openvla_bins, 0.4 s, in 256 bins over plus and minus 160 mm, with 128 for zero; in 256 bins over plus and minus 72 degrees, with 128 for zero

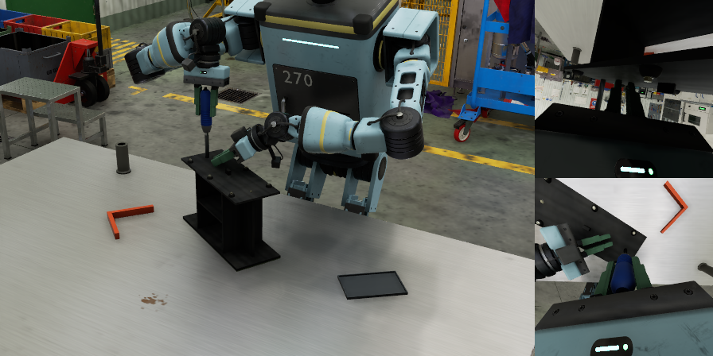R -162 -176 1882, -5 95 31, -96 -13 25, 29. L -131 -47 1891, -81 40 43, -26 41 -88, 10. Base. Camera 966, 1 -91 -42

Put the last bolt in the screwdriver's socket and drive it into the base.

128 128 128 128 128 128 1 128 128 128 128 128 128 23 128 128 128
